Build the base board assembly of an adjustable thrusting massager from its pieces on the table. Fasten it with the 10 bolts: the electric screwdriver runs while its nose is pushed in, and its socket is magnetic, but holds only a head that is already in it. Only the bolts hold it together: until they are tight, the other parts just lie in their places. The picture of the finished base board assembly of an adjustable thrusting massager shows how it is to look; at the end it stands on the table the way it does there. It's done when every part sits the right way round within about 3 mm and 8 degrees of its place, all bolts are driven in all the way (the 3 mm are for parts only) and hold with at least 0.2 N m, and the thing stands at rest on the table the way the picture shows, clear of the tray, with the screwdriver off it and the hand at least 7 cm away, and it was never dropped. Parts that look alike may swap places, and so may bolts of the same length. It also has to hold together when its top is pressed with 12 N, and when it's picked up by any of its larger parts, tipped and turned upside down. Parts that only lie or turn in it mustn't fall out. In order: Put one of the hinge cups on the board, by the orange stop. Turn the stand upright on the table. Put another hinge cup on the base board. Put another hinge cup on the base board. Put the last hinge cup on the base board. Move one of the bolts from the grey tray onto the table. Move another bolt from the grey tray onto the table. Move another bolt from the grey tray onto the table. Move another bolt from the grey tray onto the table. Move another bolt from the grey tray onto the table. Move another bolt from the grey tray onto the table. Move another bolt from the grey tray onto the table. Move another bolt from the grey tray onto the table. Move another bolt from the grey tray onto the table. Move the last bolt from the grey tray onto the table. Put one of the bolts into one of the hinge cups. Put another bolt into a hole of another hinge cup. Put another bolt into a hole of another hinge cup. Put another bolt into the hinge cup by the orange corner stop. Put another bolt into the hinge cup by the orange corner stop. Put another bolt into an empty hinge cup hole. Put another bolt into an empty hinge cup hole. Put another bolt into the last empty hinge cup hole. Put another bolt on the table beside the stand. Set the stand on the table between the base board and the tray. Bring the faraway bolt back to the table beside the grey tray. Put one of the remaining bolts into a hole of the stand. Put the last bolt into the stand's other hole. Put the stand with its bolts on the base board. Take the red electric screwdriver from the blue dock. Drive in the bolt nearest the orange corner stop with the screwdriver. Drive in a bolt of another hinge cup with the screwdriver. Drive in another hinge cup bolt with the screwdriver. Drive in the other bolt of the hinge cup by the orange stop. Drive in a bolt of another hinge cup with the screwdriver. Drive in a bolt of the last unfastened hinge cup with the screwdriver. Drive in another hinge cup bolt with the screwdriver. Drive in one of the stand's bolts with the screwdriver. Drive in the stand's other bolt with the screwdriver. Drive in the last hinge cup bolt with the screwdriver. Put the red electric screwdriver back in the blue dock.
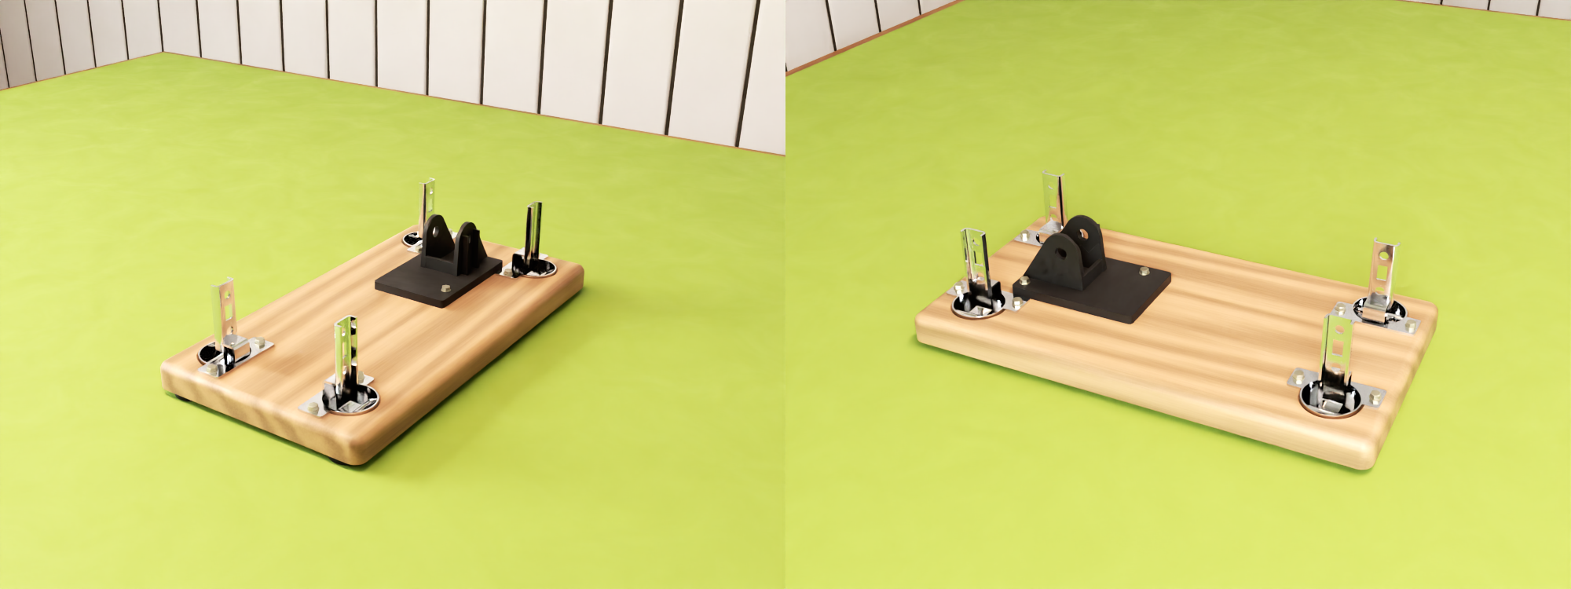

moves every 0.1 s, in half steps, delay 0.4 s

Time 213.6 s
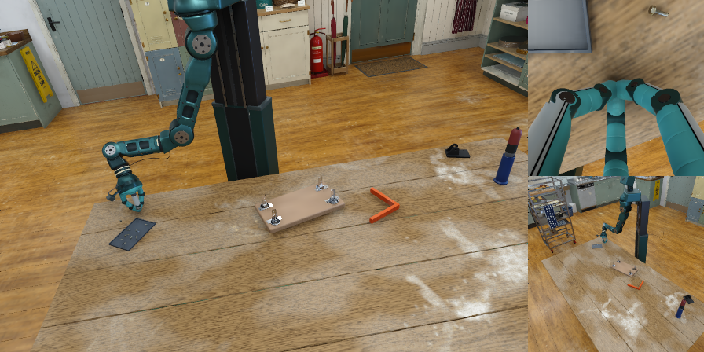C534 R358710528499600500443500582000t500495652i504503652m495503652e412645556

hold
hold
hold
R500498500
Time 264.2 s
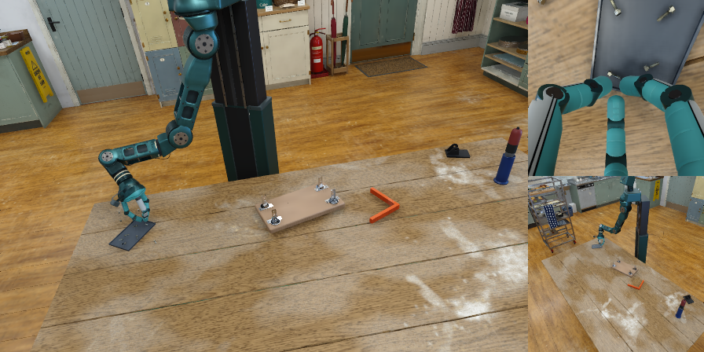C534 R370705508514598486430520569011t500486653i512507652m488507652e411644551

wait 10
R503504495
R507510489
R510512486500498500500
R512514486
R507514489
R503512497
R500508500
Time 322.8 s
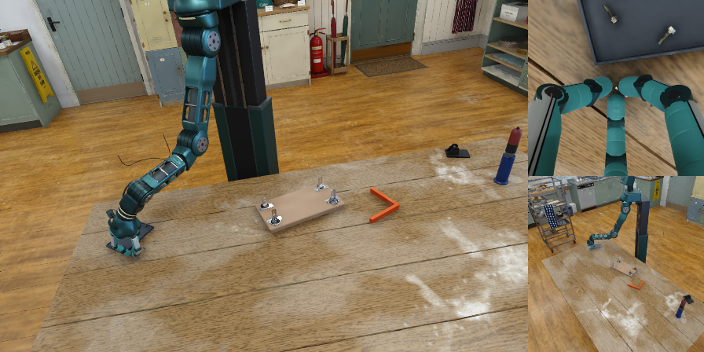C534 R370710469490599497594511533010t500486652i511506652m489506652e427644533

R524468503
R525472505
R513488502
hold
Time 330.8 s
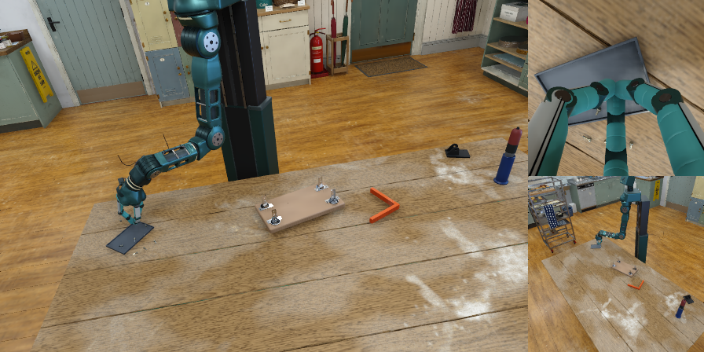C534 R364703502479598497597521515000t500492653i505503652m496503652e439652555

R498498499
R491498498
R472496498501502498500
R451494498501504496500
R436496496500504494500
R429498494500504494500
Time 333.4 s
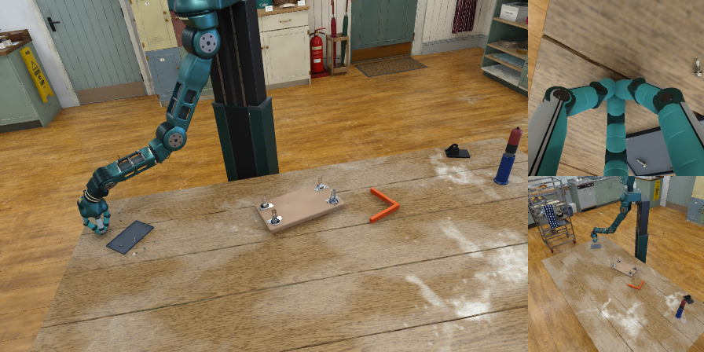C534 R331710500489599499599511508000t500491652i506504651m494503651e408639537

R500496500
R500492500
R510482499
R524472497
R524476497
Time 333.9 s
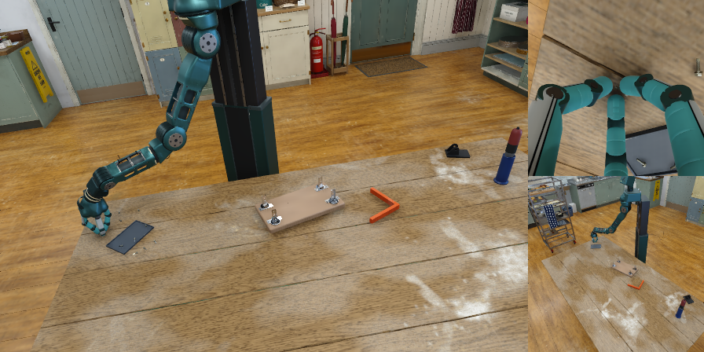C534 R331710500489599499599511508010t500487652i512507653m488507653e408639537

R512488498
hold
hold
hold
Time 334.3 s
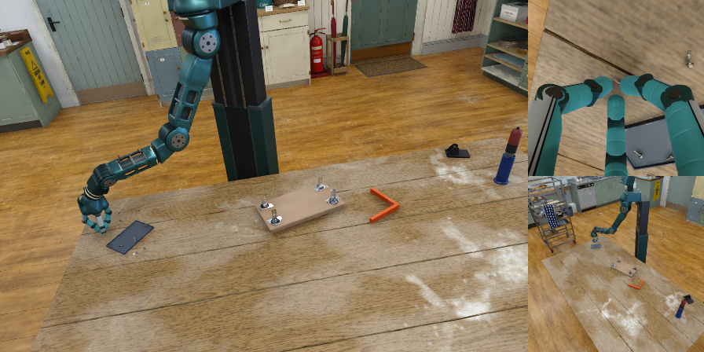C534 R333706499489599499599511508011t500486652i512507653m488507653e411641539

hold
hold
hold
hold
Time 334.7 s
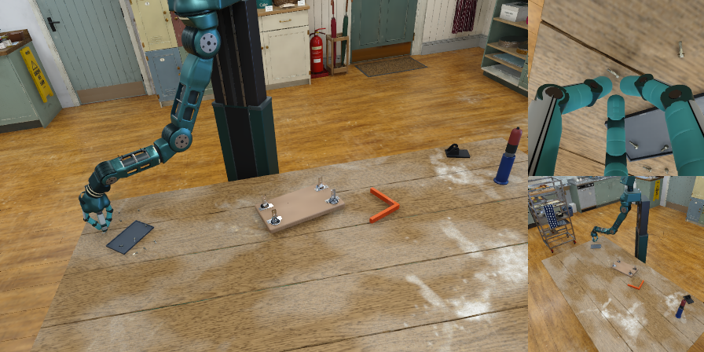C534 R335705499489599499599511508011t500486652i512507653m488507653e412641539

hold
hold
hold
hold
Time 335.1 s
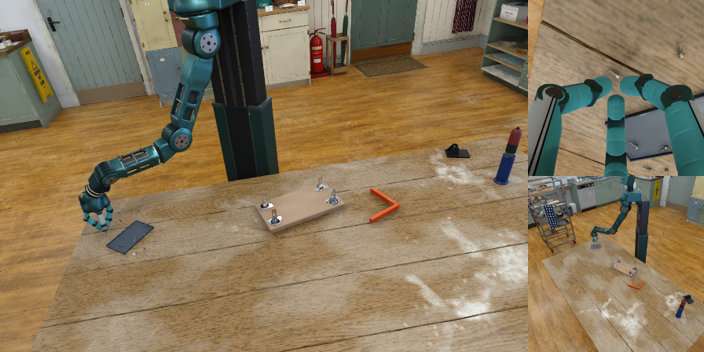C534 R334705499489599499599511508011t500486652i512507653m488507653e412641539

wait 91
R503498497
R510496493500502500500
R528490477501508504500
R547486461502512506500
R563486445500516508500
R571490437500518508500
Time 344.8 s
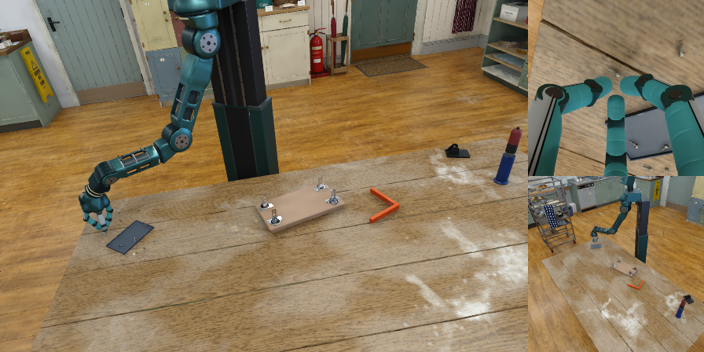C534 R335705499489599499599511508011t500486652i512507653m488507653e412641539

R571500437500518508500
R562508444500516506500
R546512459499512504500
R528512475501508502500
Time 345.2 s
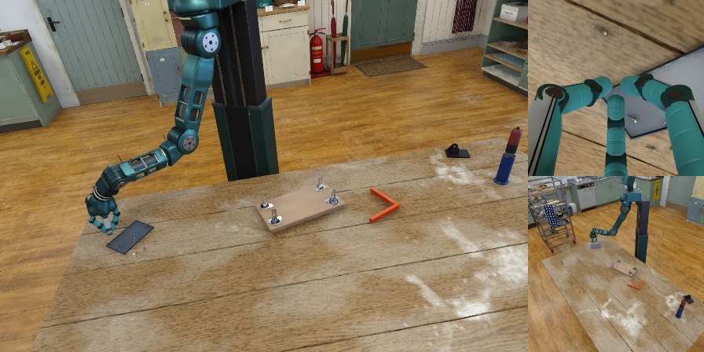C534 R346702489484599501599516498011t500486652i512507653m488507653e418643536

R511510488
R503508497500500500500
hold
hold
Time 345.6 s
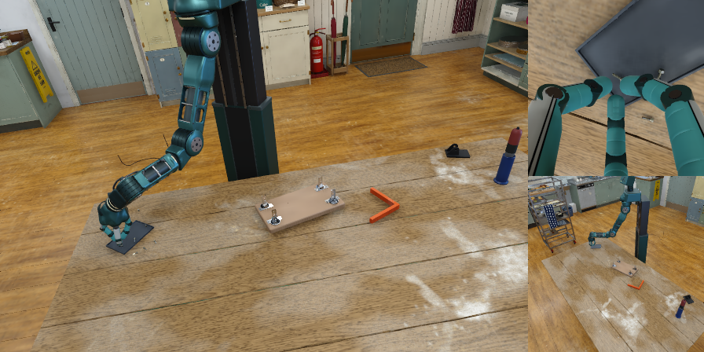C534 R358704479480598503597521488011t500486652i512507653m488507653e423642530

R500500500
hold
hold
hold
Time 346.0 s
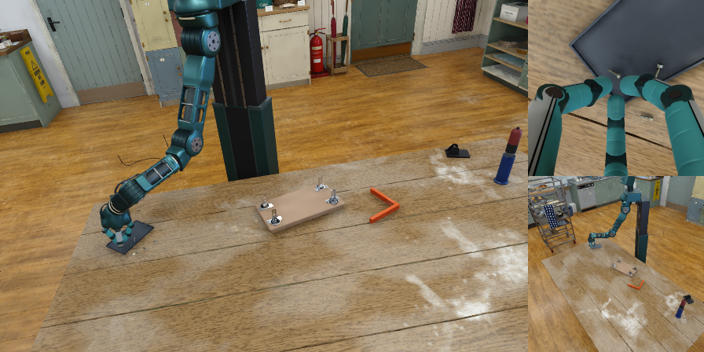C534 R359705478479598503597521487011t500486652i512507653m488507653e424642528

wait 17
R498502501500498500500
R491508505500490500500
R486514508500484500500
R484514509500482500500
R485514507498484501500
R492512502
R498510501500498500500
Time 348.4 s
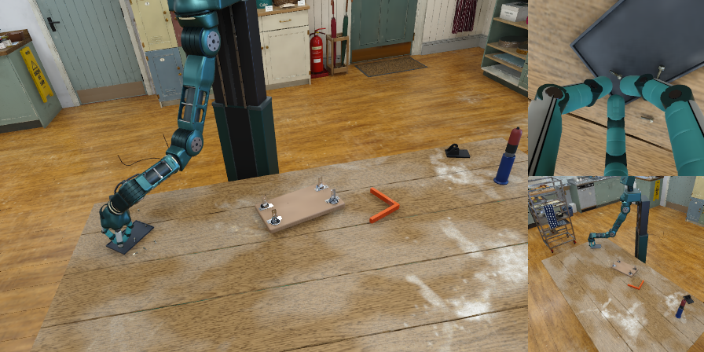C534 R358706478479598502597521490011t500486652i512507653m488507653e423642529

R500508500
Rt500504500i496498500m505497500
Rt500505500
Rt500505500i496498500m505497500
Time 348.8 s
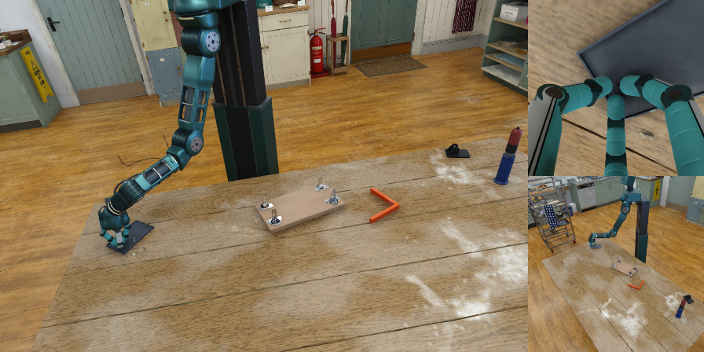C534 R355709480479598500598521500011t500486652i512507653m488507653e423643532

Rt500505500i495497500m505497500
Rt500505500
Rt500503498i496498498m504498498
Rt500509495i490494493m511494493
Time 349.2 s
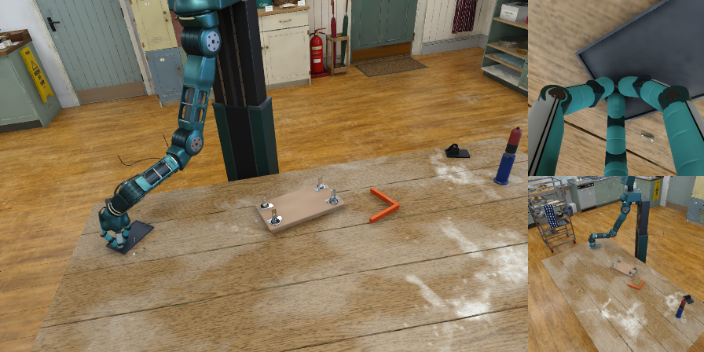C534 R355709479479598500598521501004t500489652i509505653m492505653e423643532

Rt500514492i484491489m517490489
Rt500516492i483490489m518489488
hold
hold
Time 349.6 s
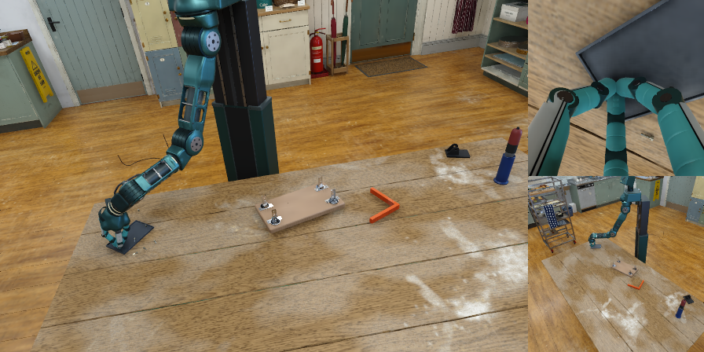C534 R355709479479598499598521501000t500492654i507504653m494504654e423643532

R500500500
R500494500
R500486500
R508478498
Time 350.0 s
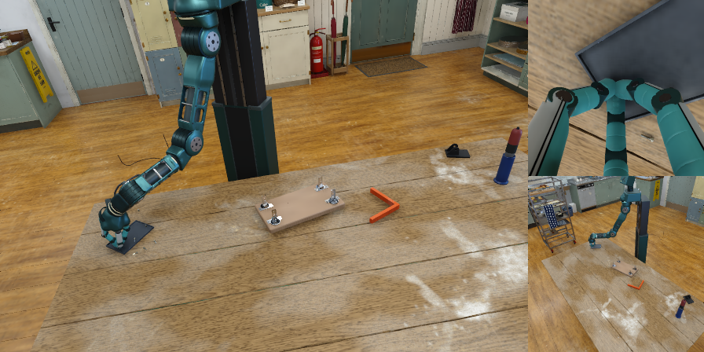C534 R355710480479598500598521501000t500492653i505503652m496503653e423643532

R524470495
R530470495
R518482497
hold
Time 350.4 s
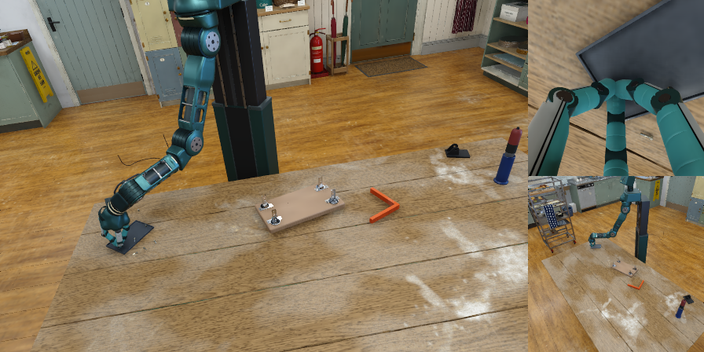C534 R355708480479598500598521501000t500492653i505503652m495503653e423643532

hold
hold
hold
hold
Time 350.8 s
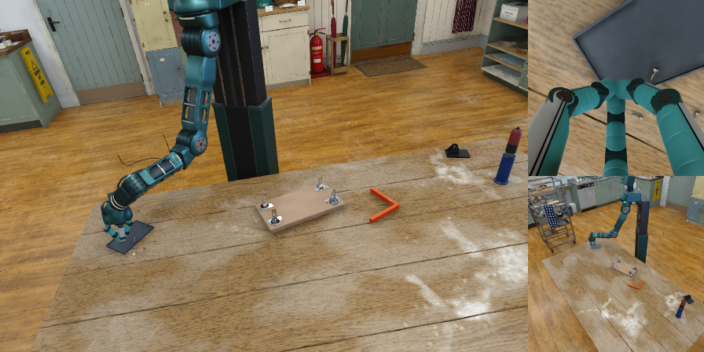C534 R360703479479598500598521501000t500492653i505503652m495503653e426645533

hold
hold
hold
hold
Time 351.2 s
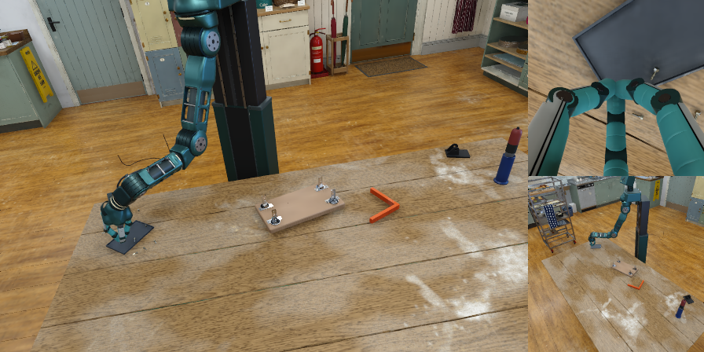C534 R359703479479598500598521501000t500492653i505503652m495503653e426644533

R502498499
R506494500500498500500
R520492496501494498500
R543494491501486496500
R561498488502480493500
R569506487502478493500
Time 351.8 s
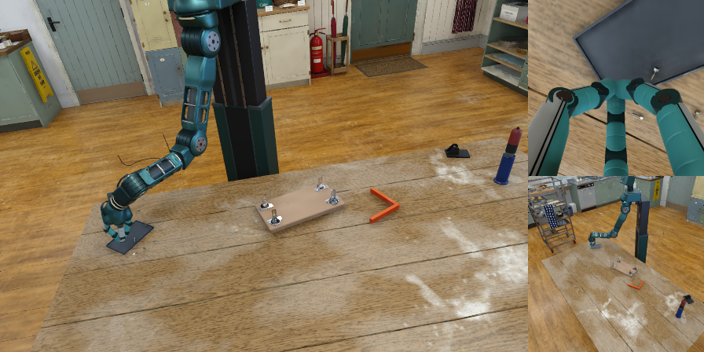C534 R359703479479598500598521501000t500492653i505503652m495503653e426644533

R568510484502478493500
R564512483502478491500
R559514482500478492500
R554518486500480494500
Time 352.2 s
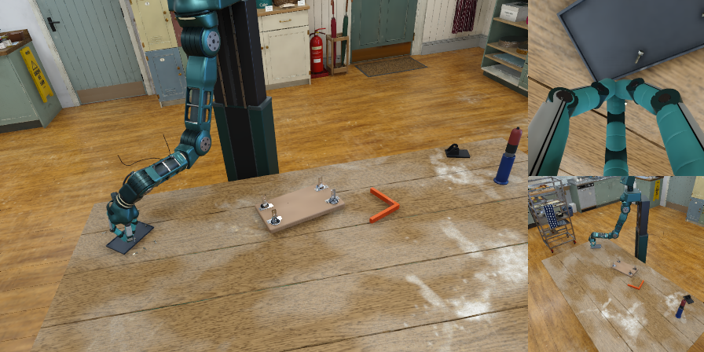C534 R368702477482598499598518510000t500492653i505503652m495503653e430646536

R541518490501486496500
R525518492499492498500
R511518497499496498500
R504518501
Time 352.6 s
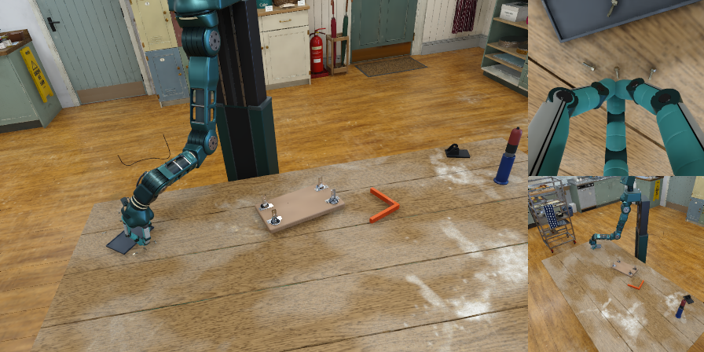C534 R382704473488599497596513526000t500492653i505503652m495503653e435648539

R500514500
R498508501
R498504501
hold
